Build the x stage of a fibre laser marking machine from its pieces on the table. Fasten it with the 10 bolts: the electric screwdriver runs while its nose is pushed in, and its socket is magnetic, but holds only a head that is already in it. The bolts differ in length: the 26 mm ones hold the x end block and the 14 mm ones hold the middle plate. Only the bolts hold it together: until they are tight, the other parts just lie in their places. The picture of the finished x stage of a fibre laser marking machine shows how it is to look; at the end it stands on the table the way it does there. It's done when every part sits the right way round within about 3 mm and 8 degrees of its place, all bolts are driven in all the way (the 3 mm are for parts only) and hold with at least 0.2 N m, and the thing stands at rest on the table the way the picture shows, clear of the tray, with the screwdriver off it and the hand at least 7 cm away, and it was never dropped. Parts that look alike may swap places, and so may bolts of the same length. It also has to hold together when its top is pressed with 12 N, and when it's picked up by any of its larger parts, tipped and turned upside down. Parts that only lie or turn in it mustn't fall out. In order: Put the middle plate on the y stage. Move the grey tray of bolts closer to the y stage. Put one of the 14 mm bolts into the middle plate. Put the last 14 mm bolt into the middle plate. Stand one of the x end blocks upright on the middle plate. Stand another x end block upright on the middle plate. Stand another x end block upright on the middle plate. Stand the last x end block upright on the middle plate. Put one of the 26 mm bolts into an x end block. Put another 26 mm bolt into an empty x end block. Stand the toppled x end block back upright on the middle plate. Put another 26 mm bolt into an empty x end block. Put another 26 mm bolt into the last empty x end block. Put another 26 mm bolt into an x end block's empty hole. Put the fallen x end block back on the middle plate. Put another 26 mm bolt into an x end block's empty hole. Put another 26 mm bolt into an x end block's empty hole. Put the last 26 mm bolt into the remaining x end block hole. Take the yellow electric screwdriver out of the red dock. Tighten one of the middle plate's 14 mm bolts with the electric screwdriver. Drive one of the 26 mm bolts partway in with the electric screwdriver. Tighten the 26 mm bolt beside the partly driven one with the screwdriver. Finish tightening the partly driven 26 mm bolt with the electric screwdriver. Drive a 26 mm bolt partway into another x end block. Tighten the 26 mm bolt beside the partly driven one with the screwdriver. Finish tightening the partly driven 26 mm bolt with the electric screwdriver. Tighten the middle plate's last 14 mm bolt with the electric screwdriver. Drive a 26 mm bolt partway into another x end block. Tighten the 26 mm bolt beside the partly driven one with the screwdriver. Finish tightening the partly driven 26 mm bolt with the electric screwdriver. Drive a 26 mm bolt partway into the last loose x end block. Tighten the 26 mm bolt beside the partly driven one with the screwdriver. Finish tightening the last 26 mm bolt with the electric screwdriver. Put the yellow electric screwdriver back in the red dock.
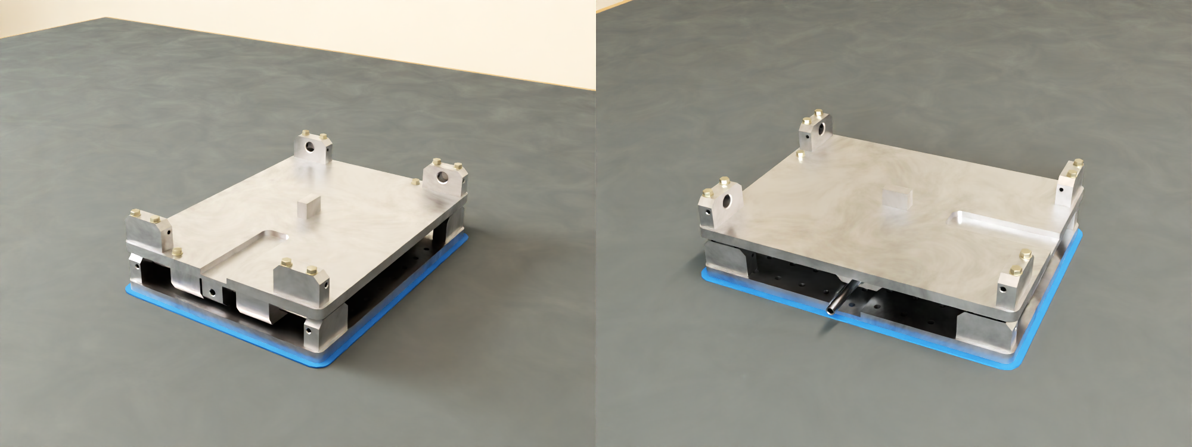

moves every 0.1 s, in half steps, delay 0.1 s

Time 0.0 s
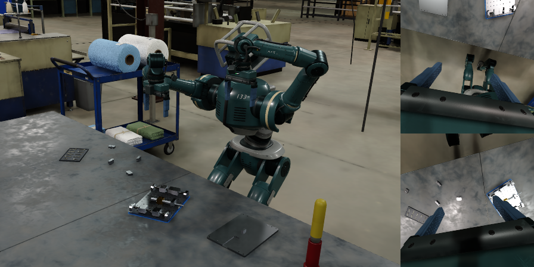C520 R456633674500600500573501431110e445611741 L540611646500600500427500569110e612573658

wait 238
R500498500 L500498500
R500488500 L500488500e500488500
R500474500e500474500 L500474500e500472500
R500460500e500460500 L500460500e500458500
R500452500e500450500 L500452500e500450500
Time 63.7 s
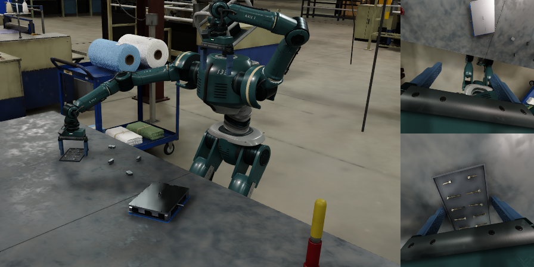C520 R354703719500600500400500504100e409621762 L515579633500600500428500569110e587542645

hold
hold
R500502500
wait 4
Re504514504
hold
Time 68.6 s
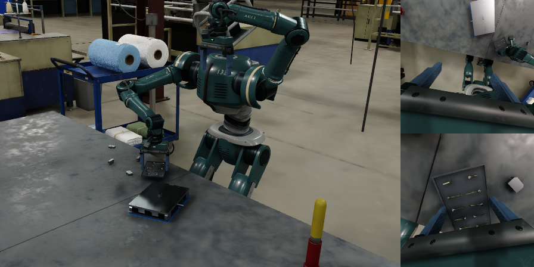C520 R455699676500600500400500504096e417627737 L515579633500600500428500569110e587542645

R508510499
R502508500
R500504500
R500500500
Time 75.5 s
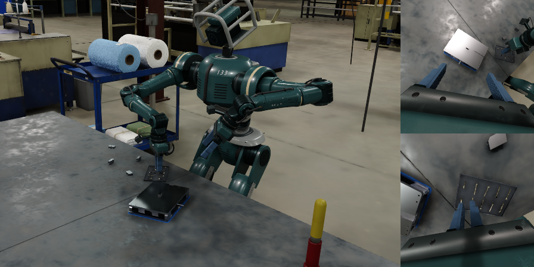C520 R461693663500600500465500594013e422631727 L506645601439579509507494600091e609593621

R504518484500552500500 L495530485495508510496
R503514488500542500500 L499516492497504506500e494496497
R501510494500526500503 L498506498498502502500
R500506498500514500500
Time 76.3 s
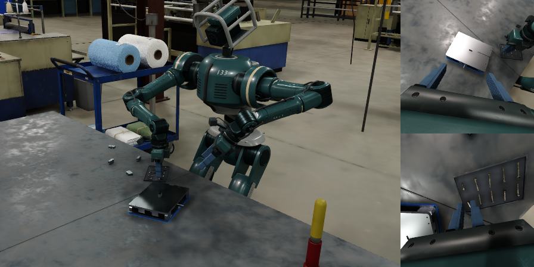C520 R462697659500600500508500600013e426635725 L505653597434574510515500599090e608594621

hold
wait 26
R500504502
R502510502
R502512502500502500500
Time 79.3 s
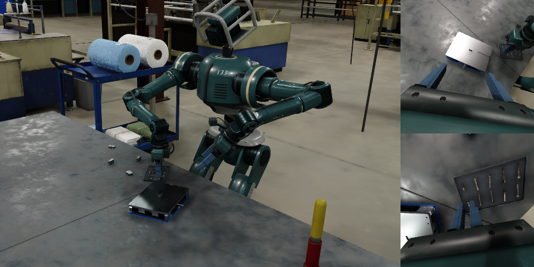C520 R462698660500600500508500600012e426635725 L505653597434574510515500599090e608594621

R502512502
R500512502
R500510500
R500508500
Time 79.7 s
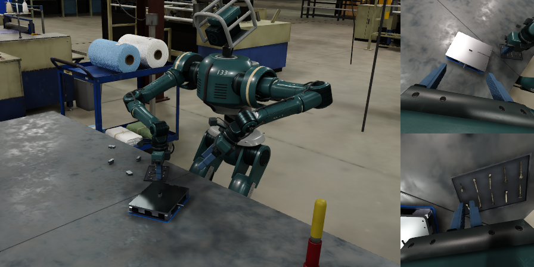C520 R462700660500600500509500600012e426636725 L505653597434574510515500599090e608594621

R500506500
R500506500
R500506500
R500500500
hold
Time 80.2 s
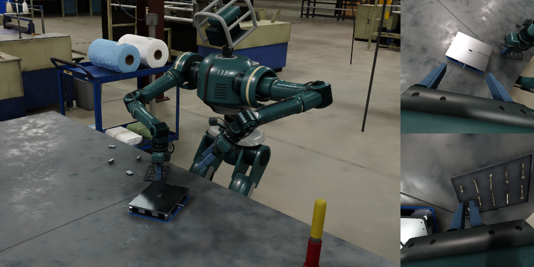C520 R462701660500600500508500600012e426637725 L505653598434574510515500599090e608594621

hold
hold
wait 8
R500500502500498500500
hold
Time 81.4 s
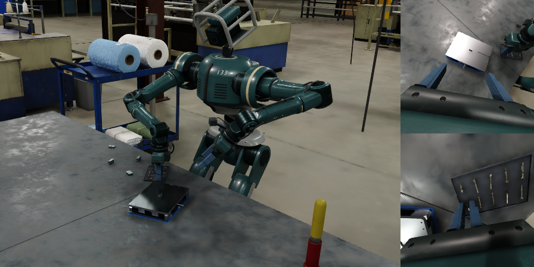C520 R462701660500600500508500600012e426637725 L505653597434574510515500599090e608594621

R500500504
R500498504500500500497
hold
R498500500
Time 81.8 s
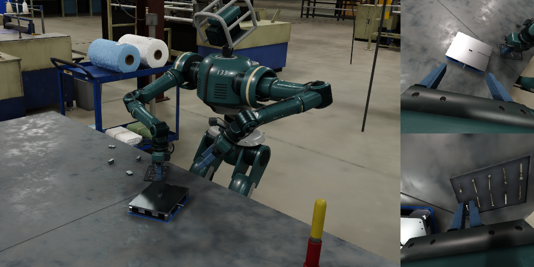C520 R462701661500600500508500600008e426637726 L505653597434574510515500599090e608594621

R498502500500500496500
R500502500499500490500
R500504500498500484500
R500504500498500478500
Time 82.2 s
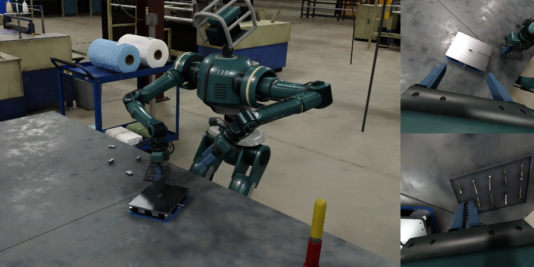C520 R462701661505600500507500600008e426637727 L505653597434574510515500599090e608594621

R500502500498500480500
R500502500500500484500
hold
R500502500500500496492
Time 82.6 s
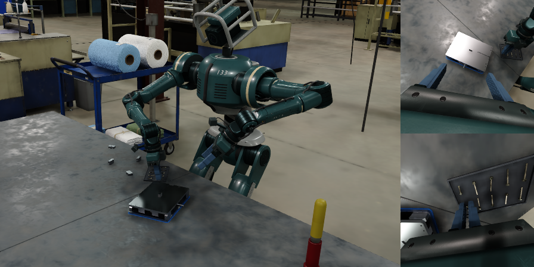C520 R462702661519598499508500600008e424639730 L505653597434574510515500599090e608594621

hold
hold
hold
R500500500
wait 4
Re507520507
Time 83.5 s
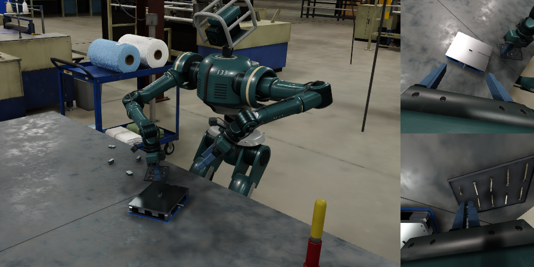C520 R462702661520598499507499600006e424639731 L505653597434574510515500599090e608594621

hold
hold
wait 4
R500498500
R500494500
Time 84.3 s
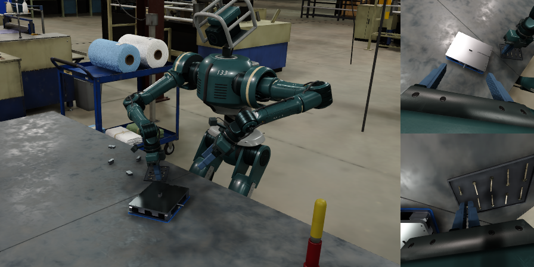C520 R462702661520598499507499600006e425642731 L505653597434574510515500599090e608594621

R500486500496496500500
R502478498490490499500
R505470492484480498500
R507468487476468496500
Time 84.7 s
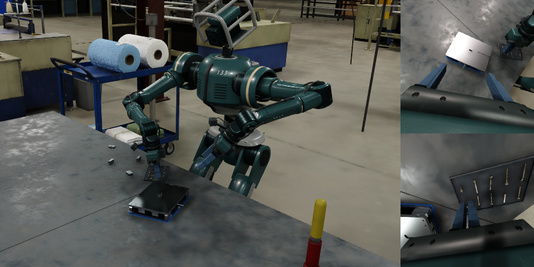C520 R462699661520598496504503600006e424641732 L505653597434574510515500599090e608594621

R512468481468458495500
R517470476462454498500
R521472472460452500500
R521476470458452502500
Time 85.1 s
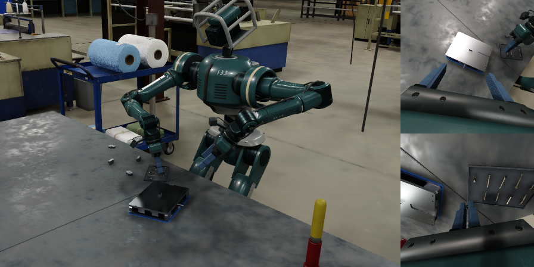C520 R464692657525595481475525594006e422639736 L505653597434574510515500599090e608594621

R521478468457454506500
R523478466457456510500
R523480466455456512500
R522482466454458514500
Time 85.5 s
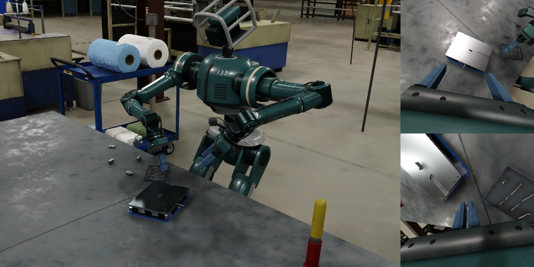C520 R469687650532587462445549567006e421640738 L505653597434574510515500599090e608594621

R522484466454460516500
R524486464454460517500
R524488464452462519500
R524490464451466523500
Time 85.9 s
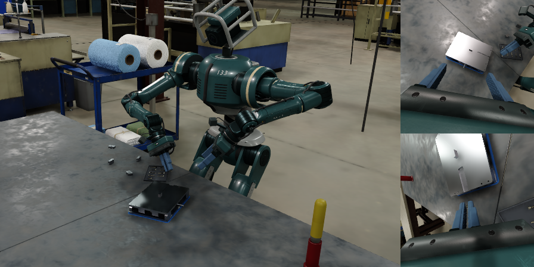C520 R474684642537575445423558527006e422643740 L505653597434574510515500599090e608594621

R523494466451468525500e506508499
R523496466451470527500
R520498466451472529500
R521502468451474531500
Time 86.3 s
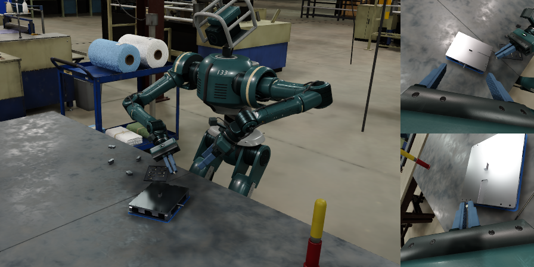C520 R479682634540559430411544487006e423645739 L505653597434574510515500599090e608594621

R519508474453478531500
R516514480455482530500
R510518485463486524500
R505520490474492518500
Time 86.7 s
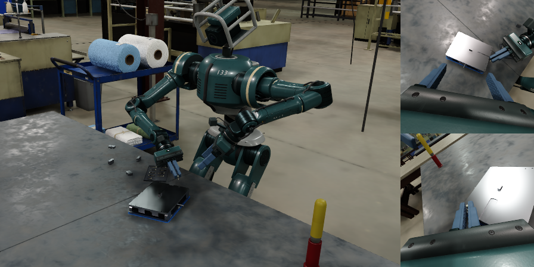C520 R483684628541541419409513460006e427650739 L505653597434574510515500599090e608594621

R503518494485496511500
R502512498
R500506500
R500502500500500500500
